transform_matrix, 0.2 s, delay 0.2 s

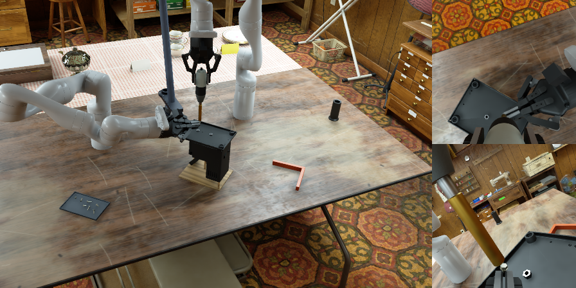R 398 -65 247, -11 97 -21, 88 0 -47, 2. L 402 -41 435, 28 -10 -95, -34 -94 0, 36. Camera 1738 -632 1211, -73 36 -58, 41 91 5
right matrix: 0.455 0.884 -0.106 0.398 0.235 -0.004 0.972 -0.065 0.859 -0.467 -0.209 0.247; gripper: 0.002
left matrix: 0.898 -0.339 0.281 0.402 -0.325 -0.941 -0.099 -0.041 0.297 -0.003 -0.955 0.435; gripper: 0.036

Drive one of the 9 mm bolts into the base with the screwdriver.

right matrix: 0.455 0.884 -0.107 0.398 0.237 -0.004 0.972 -0.065 0.858 -0.467 -0.211 0.247; gripper: 0.000
left matrix: 0.899 -0.339 0.277 0.402 -0.325 -0.941 -0.098 -0.041 0.294 -0.001 -0.956 0.427; gripper: 0.000
